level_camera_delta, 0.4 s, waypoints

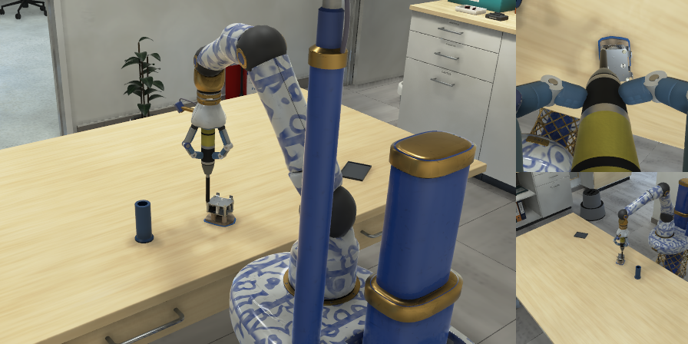R -106 694 1528, -1 100 0, 87 1 49, 29, tips 0 -22 132, 23 10 132, -17 11 131. Base. Camera 884, 1 43 90, 100 -3 0

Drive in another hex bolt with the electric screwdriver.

R500505500500500500485t500516488i481488487m517488486 B500500500
